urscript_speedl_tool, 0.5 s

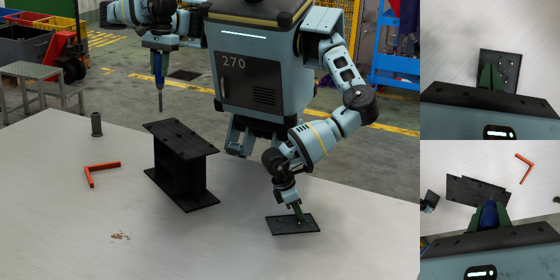R -158 563 1711, -7 99 -12, -86 0 50, 29. L 286 948 1476, 43 90 3, 7 0 -100, 2. Base. Camera 966, 0 42 91, 100 -1 0

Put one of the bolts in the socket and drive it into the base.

speedl(in_tool([0.000, 0.000, 0.000, 0.00, 0.00, 0.00]), a=5) # right
rq_move(254) # right
speedl(in_tool([0.017, -0.002, -0.041, 0.00, 0.00, 0.00]), a=5) # left
rq_move(248) # left
set_base([0.000, 0.000, 0.000])
